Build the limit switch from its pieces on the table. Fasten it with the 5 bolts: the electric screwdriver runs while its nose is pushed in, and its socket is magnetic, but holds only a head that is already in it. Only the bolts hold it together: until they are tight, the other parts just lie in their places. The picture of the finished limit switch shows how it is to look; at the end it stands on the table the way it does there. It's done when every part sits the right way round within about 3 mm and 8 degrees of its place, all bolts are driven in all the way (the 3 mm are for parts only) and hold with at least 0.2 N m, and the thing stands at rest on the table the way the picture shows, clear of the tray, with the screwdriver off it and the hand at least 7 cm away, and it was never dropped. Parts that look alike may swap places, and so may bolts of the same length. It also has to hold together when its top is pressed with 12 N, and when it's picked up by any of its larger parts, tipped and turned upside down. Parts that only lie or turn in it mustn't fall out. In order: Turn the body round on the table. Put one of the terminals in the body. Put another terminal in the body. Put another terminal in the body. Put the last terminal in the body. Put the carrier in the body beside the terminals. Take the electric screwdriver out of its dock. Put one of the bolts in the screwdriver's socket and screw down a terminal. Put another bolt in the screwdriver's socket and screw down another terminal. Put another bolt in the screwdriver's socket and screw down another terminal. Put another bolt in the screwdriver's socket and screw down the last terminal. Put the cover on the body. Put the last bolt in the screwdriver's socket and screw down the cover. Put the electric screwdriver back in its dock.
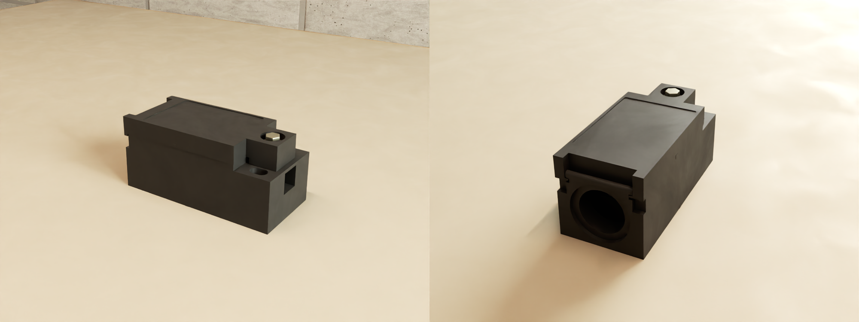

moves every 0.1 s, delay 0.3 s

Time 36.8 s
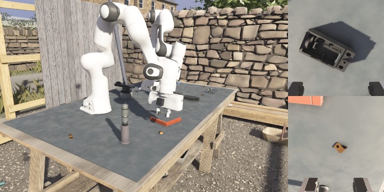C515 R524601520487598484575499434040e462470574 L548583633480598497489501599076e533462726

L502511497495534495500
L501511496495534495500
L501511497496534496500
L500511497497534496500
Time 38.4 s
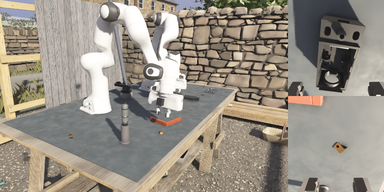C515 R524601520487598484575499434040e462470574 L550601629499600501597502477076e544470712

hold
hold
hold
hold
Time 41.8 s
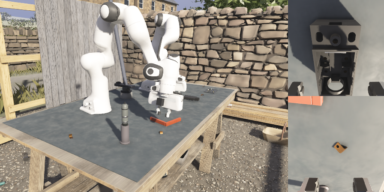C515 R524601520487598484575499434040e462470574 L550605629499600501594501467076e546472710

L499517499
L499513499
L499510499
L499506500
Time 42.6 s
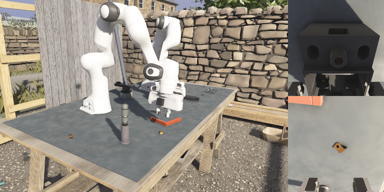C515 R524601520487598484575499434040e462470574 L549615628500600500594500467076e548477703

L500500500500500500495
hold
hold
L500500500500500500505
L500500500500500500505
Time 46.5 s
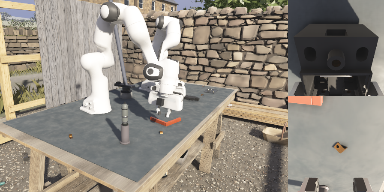C515 R524601520487598484575499434040e462470574 L549614628500600500598500481061e547477703

L499499499500463500500
L500499500500463500500
L500499500500464500500
L500500500500464500500
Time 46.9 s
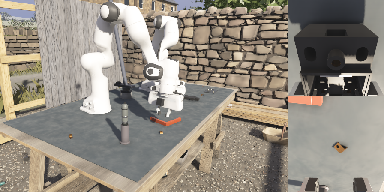C515 R524601520487598484575499434040e462470574 L549613628500600500592500538061e542476703

L499500499500463500500
L500500499500463500500
L499499499500464500500
L499499499500464500500
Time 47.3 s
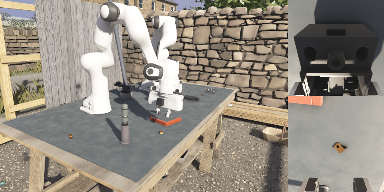C515 R524601520487598484575499434040e462470574 L549613628500600500559500581061e538476702

L499499499500463500500
L500499499501463500500
L500500500501465500500
L499501500500468499500
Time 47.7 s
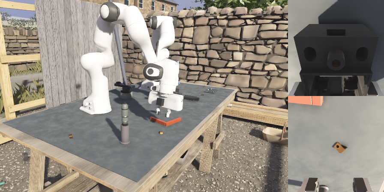C515 R524601520487598484575499434040e462470574 L549613627500600500515500599061e535476701

L500502500500476499500
L500503500500486500500
L501503500500494500500
L499503500500498500500
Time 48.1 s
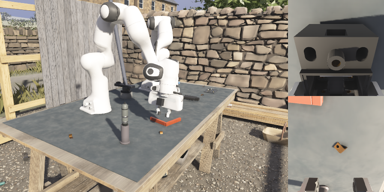C515 R524601520487598484575499434040e462470574 L549613627500600501460500592061e531476700

hold
L499500500500500500516
L500500500500499500500
hold
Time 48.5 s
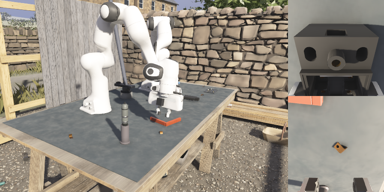C515 R524601520487598484575499434040e462470574 L549615627500600501452499588061e530477699

hold
hold
L500498500
L500494500
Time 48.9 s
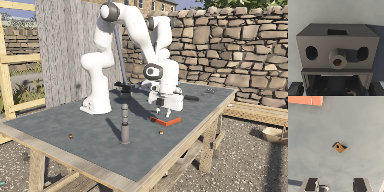C515 R524601520487598484575499434040e462470574 L549615627500600501451499587077e530477699

L501487500499500501500
L501480500498500503500
L505476502496500507500
L510476505494500511500
L516480509492500515500
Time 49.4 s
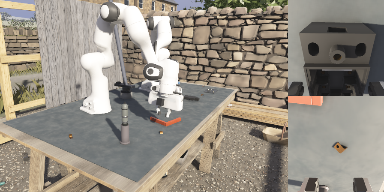C515 R524601520487598484575499434040e462470574 L549612627500600500451500587077e530475700

L519484510491500517500
L519489510492500515500
L515493508495500511500
L509497506498500506500
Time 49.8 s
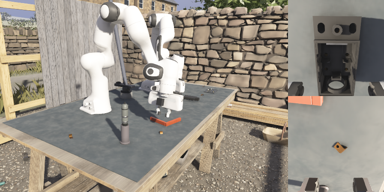C515 R524601520487598484575499434040e462470574 L552603629486599492451500587077e535470709

hold
hold
hold
hold
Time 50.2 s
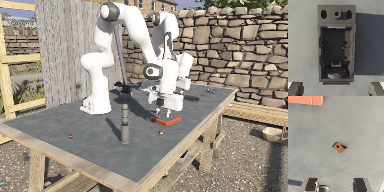C515 R524601520487598484575499434040e462470574 L558600632470594484452500587077e540468714

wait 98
R499500500500500500486
R499499499500504499500
R499499497500509498500
R498500495500518497500
R498502495500527496500
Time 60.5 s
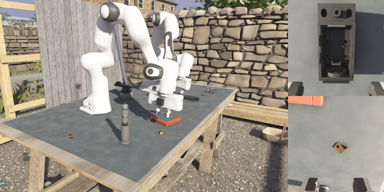C515 R524601520487598484575499433040e462470574 L558600632470594484451499587077e541468714

R498503495500532495500
R499504495500534494500
R499504494501535495500
R499505496501535496500
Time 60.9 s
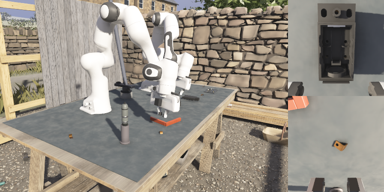C515 R523602518488598488551496414026e462471574 L558600632470594484451499587077e540468714

R498505497501535497500
R498506497501535497500
R499505496502535498500
R500506497502535498500
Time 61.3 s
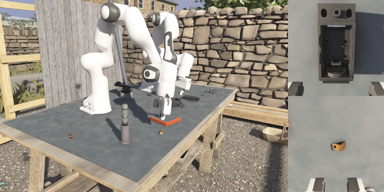C515 R523603516490599495502495400026e464472572 L558600632470594484451499587077e540468714

R500506497502535499500
R499507498502535500500
R499506498502535500500
R499507498503535501500
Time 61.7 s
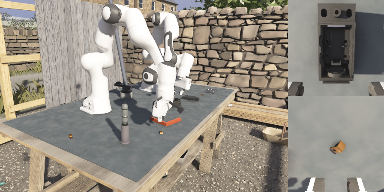C515 R523606514493600502452498413026e465473571 L558600632470594484451499587077e540468714

R499507498503533501500
R499508499503531502500
R499508501502523502500
R500508502502515501500
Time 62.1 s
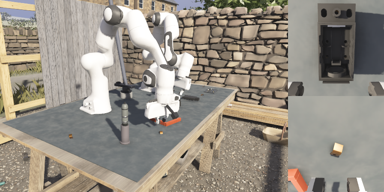C515 R522609513495599509415501448026e468475570 L558600632470594484451499587077e540468714

R500504501501507500500
R500502500
R500500500500500500500
hold
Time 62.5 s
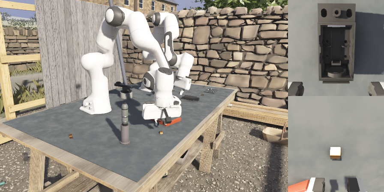C515 R522612514497599513403500477026e470477569 L558600632470594484451499587077e540468714

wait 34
R500501500
R500504501
R500508502
R500513502
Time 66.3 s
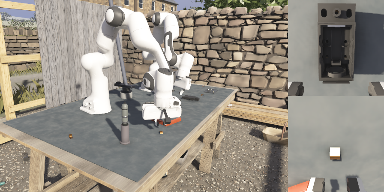C515 R522612514497599513403500477026e470478569 L558600632470594484451499587077e540468714

R500515501501499500500
R500515501
R499513501
R500509501
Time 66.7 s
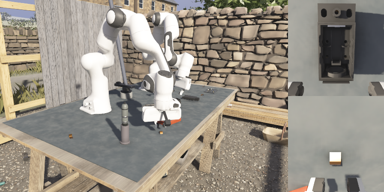C515 R522616514497599513403500477026e472479568 L558600632470594484451499587077e540468714

R500506500
R501503500
R500502501
hold
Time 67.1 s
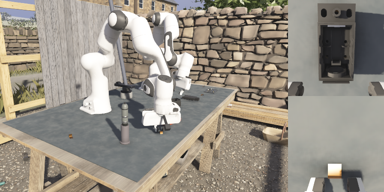C515 R522621515497599514403500476026e474482566 L558600632470594484451499587077e540468714

hold
R500500500500500500495
hold
hold
R500500500500500500495
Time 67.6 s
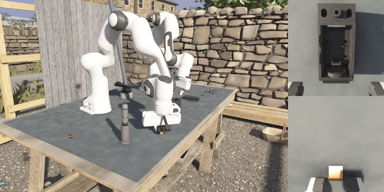C515 R522621515497599514403500476026e475483565 L558600632470594484451499587077e540468714

hold
R500500500500500500495
hold
hold
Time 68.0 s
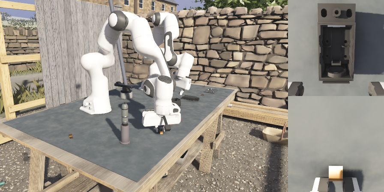C515 R522621515497599514403500476016e475483565 L558600632470594484451499587077e540468714

hold
R500500500500500500496
R500500500500500500505
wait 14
L500500500499500501495
R500497500 L501496500498501501500
R500492501 L502492500498503501500
R501481504500499499500 L502487499495506501495
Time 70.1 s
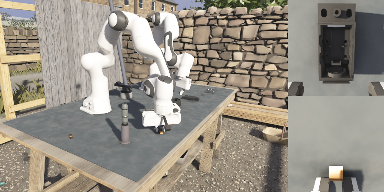C515 R522621515497599514403500476014e475483565 L558600632470594484451500587077e540468714

R503472509501498499500 L501486499492508503500
R506465516503493496500 L502484499490510504495
R508464524505488494500 L503484499489511504500
R510466531507482489500 L503484498487512504495
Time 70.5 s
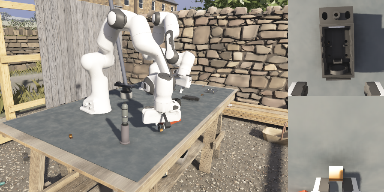C515 R522616516498599514403501476014e473480567 L559596632467592480457504590067e540467716

R512470537509477485500 L503484498486512504500
R512473540510474482500 L505484498486512504495
R513474542509473480500 L506484498486512504500
R513476545508473479500 L506483497485511503495
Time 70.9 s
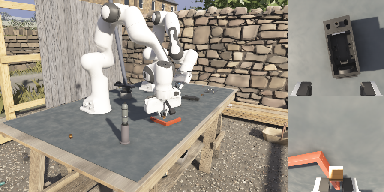C515 R526601529507597523414518453014e461470574 L560588631457585469473520594057e540465721

R513478547507474478500 L506483496484511503500
R514480548505475476500 L505483496483511503495
R515481547504475475500 L505483496483511502500
R516482547503476474500 L504482497483510502495
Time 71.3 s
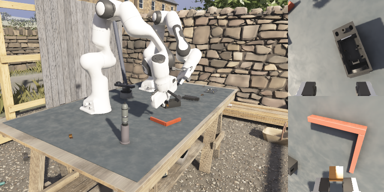C515 R531592545521590537442542431014e455466579 L562582630449577461486537592047e541464724

R516483547502478473500 L504482497482509502500
R515484548501479472500 L505483496482508501495
R514484547500480471500 L504483494482508500500
R514484547499481470500 L504483493482508500495
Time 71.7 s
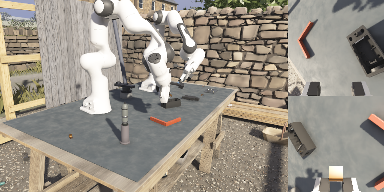C515 R537584564535578551487558420014e450463585 L564575629441564452499559581037e542464726

R516484547498483469500 L503485492482508501500
R517486548497484469500 L501486491482506500495
R518487548497486470500 L498487489483505500500
R519489546497489473500 L492491487487504500495
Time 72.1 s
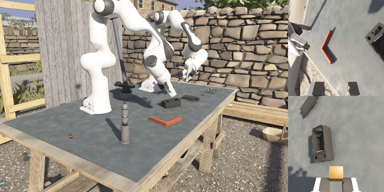C515 R543578583548562562534552422014e447461591 L565568626435551444507578562027e543464727

R519492542498492478500 L490496486492503500500
R515496533499495485500 L490498487496501500496
R510499523500498492500 L494500490
R505500512500499497500 L496502495
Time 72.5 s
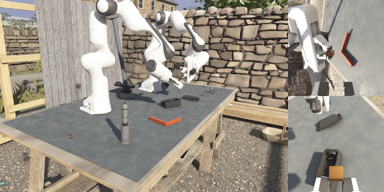C515 R551572605557543570567525430014e449461594 L563563621430538439512590542017e546465725

hold
hold
hold
hold
